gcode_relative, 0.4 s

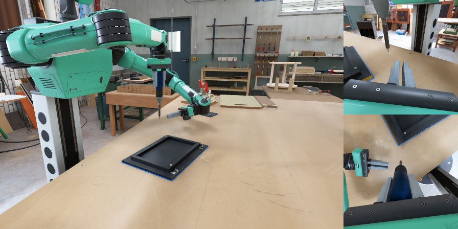R 411 187 259, 0 0 -100, -42 -91 0, 34. L 430 257 78, -70 -69 -17, -66 72 -20, 7. Base. Camera 913 -687 391, -43 86 -28, 90 44 0

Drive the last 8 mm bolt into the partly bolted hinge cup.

T1 G91 G1 X42.7 Y-68.9 Z0.3 A0.0 B0.0 C0.0 S0.2
T2 G91 G1 X4.1 Y89.5 Z-4.6 A-6.1 B-35.4 C-10.2 S8.7
